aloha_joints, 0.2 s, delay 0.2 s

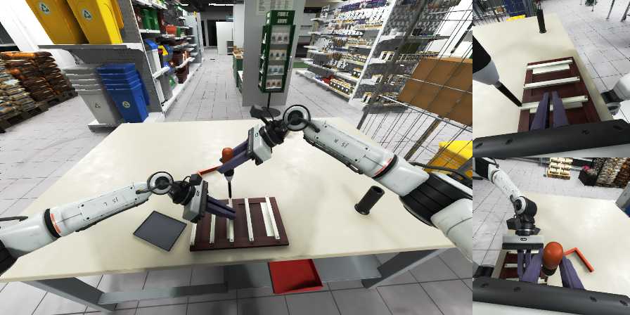R joints 71 32 -63 87 -81 63 -35, 550 10 197, 13 75 -65, 99 -16 1, 36. L joints 61 37 -80 91 -75 47 -54, 471 -11 38, 0 -76 -66, -100 0 0, 8. Torso joints 310. Base. Head -4 38. Camera 156 -6 532, 79 -5 -61, -7 -100 0
[1.068, 0.643, -1.394, 1.586, -1.310, 0.820, -0.947, 0.06, 1.234, 0.556, -1.096, 1.518, -1.422, 1.098, -0.612, 0.28, 0.310, 0.000, 0.000, 0.000, -0.068, 0.662]

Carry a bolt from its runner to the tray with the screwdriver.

[1.066, 0.638, -1.405, 1.579, -1.321, 0.823, -0.942, 0.07, 1.196, 0.660, -1.033, 1.620, -1.325, 1.136, -0.681, 0.00, 0.310, 0.000, 0.000, 0.000, -0.069, 0.662]
